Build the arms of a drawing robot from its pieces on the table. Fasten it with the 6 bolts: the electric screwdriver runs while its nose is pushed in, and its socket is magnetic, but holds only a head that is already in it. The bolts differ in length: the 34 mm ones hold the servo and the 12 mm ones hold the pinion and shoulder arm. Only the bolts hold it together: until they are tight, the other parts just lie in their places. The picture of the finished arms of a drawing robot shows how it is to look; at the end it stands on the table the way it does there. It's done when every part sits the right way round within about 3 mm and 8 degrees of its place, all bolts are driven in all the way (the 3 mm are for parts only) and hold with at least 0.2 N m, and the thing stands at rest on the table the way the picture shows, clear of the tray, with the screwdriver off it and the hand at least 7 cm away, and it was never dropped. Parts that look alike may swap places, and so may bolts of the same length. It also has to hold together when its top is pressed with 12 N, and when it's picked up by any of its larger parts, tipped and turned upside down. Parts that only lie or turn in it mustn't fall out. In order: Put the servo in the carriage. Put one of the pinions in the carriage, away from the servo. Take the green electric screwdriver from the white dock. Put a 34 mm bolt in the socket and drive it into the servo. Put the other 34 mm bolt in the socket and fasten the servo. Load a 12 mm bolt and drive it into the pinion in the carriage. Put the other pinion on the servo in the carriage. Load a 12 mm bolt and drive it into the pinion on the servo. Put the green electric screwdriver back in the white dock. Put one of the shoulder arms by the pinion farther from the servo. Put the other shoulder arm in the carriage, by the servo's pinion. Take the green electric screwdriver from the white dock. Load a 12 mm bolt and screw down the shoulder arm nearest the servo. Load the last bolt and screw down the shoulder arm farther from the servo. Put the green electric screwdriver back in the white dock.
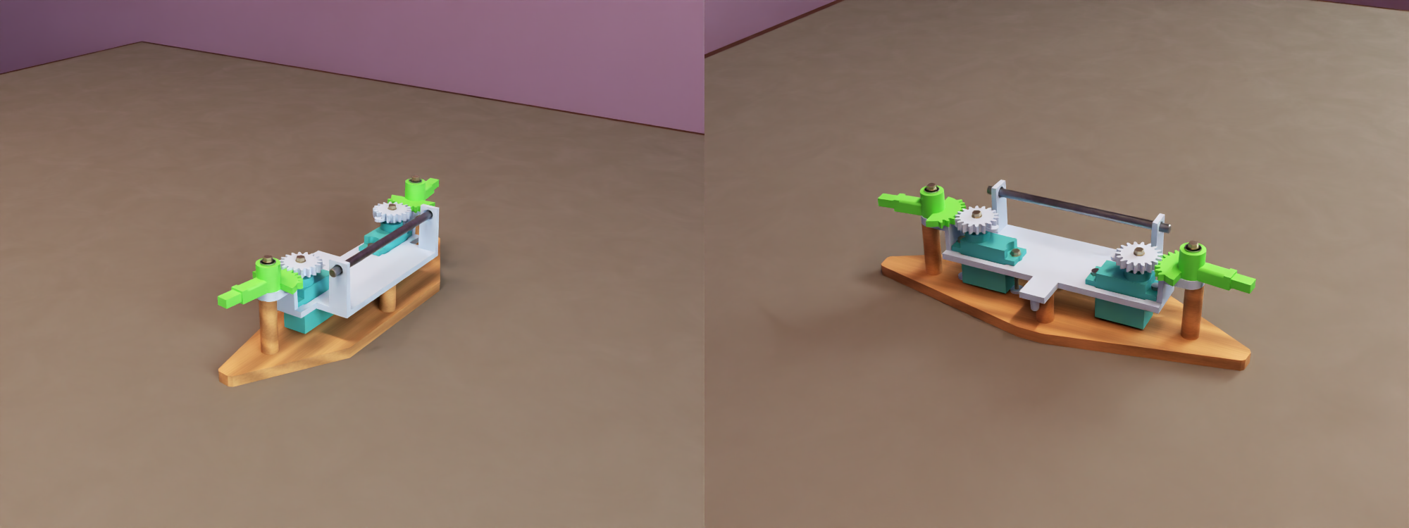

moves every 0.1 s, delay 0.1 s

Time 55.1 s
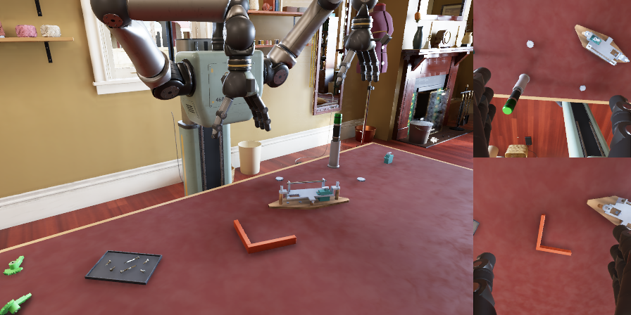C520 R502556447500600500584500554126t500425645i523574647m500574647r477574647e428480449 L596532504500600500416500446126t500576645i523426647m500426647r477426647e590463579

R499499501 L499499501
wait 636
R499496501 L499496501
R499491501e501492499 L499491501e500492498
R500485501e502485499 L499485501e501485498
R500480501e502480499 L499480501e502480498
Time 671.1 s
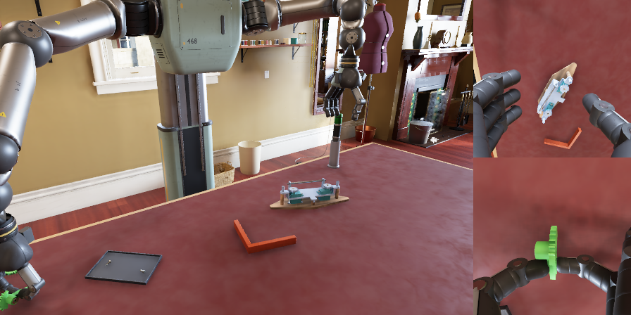C520 R387622372500600500403500525004t500489627i523586642m500510629r477585642e383500431 L588560500497600495554498416070t500544645i523457646m500456647r477457647e603469573

hold
Ri500503498m500487491r500497501
Rr500497501
hold
R500499502
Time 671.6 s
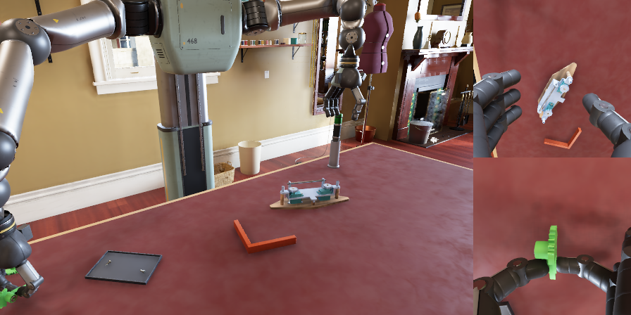C520 R386621372500600500403500525004t500488627i523586642m500510629r477578645e383500431 L588560500497600495554497416070t500544645i523457646m500456647r477457647e603469573

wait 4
Rm500487490
hold
hold
Rt500505499
hold
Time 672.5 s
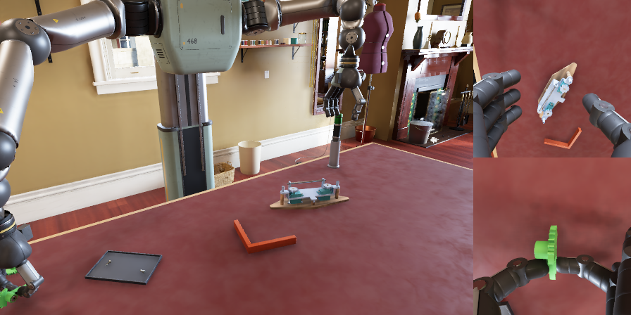C520 R386621372500600500403500525004t500488628i523586642m500510629r477578645e382500432 L588560500497600495554497416070t500544645i523457646m500456647r477457647e603469573

hold
hold
hold
hold
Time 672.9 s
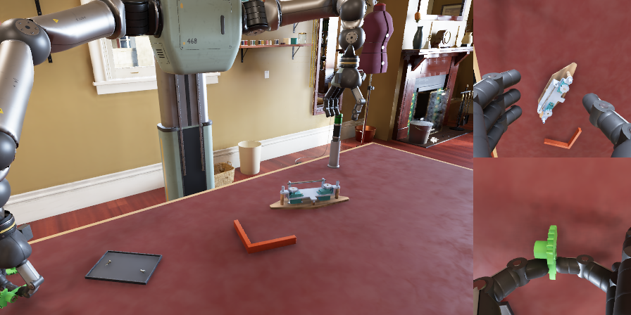C520 R387621372500600500403500525004t500488628i523586642m500509629r477578645e382500432 L588560500497600495554497416070t500544645i523457646m500456647r477457647e603469573

hold
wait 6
Rm500487490
hold
hold
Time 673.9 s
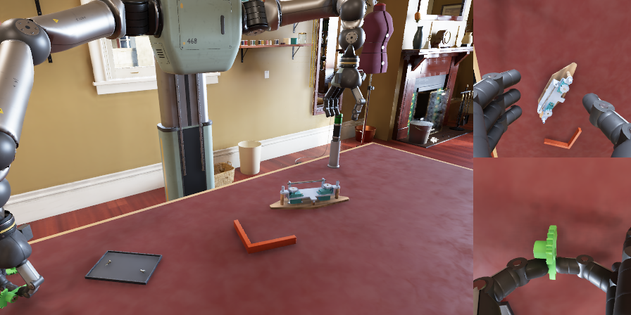C520 R387621372500600500403500525004t500488628i523587642m500509628r477578645e382500432 L588560500497600495554497416070t500544645i523457646m500456647r477457647e603469573

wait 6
Lt500501500i500499500r500499500
Lt500506502i500489501m500495501r500489501
Lt500516503i500470499m500485502r500470499
Lt500524502i500457492m500476501r500457492
Lt500522500i500462488m500476499r500462488
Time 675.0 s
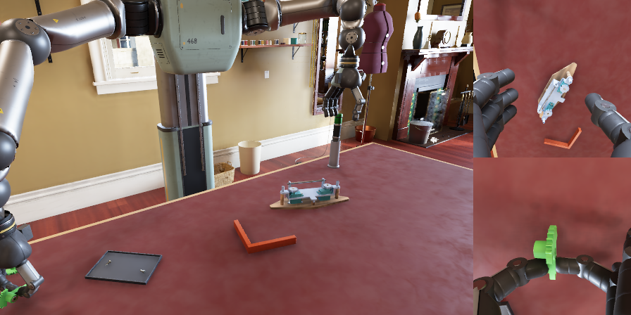C520 R387621372500600500403500525004t500488628i523587642m500509628r477578645e382500432 L588560500497600495554497416089t500554647i523437647m500446649r477437648e603469573

Li500471486m500484498r500471486
Lt500510497i500481488r500481488
hold
hold
